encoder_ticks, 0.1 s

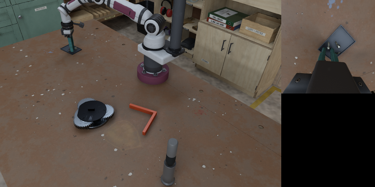R joints 68 67 53 -19 71 -47, 205 -506 22, 0 0 -100, -65 -76 0, 16. Camera 737 746 758, -50 -57 -65, -75 66 0
2822,2813,2646,1828,2851,1513,16

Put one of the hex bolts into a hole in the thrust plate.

2822,2815,2647,1829,2847,1514,16
